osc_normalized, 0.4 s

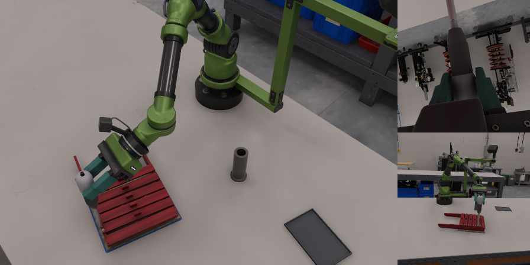R 597 198 212, 87 -14 -47, 17 99 1, 35. Camera 744 731 910, -45 -51 -73, -75 67 0

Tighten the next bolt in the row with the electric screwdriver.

[-0.007, 0.000, -0.006, 0.007, 0.007, -0.201, 0.98]
